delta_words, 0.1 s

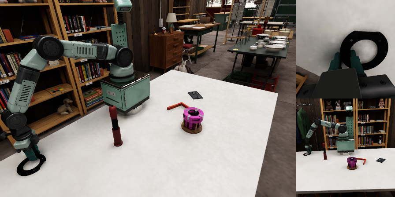R -566 613 541, 1 100 0, 19 0 -98, 26. Camera 628, -1 50 87, 100 3 0

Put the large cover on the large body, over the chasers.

R up 3 tipaway 0 close 26
